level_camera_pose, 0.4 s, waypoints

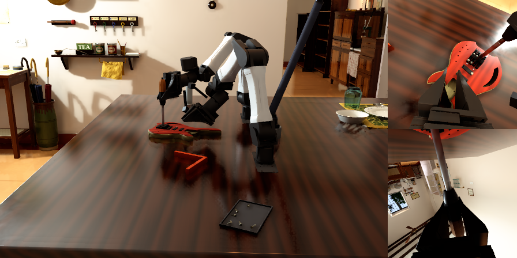R -137 347 1634, -72 14 -68, 68 0 -73, 27. L -36 420 1568, -71 68 -18, -22 2 97, 24. Camera 1262, 0 28 96, 100 -1 0
R466587658428514432568500427027 L491605642429568482478502597024

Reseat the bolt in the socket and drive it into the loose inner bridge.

R466587658428514432568500427017
